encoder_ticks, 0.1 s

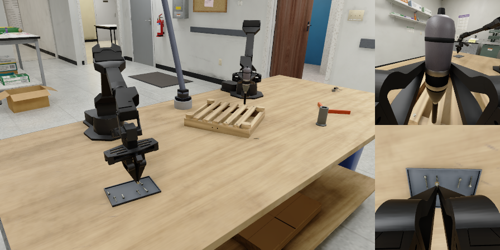R joints -18 33 74 2 71 168, 545 -615 51, 3 3 -100, -11 -99 -4, 2. L joints 53 -5 155 1 -63 -1, 297 165 181, 62 -78 4, -78 -62 0, 35. Camera 1199 -961 512, -71 59 -37, 64 77 0
1848,2428,2893,2076,2855,3960,2,2649,1992,3812,2064,1335,2037,35

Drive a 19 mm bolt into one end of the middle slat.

1875,2400,2913,2127,2856,3904,0,2651,1993,3812,2070,1335,2036,25
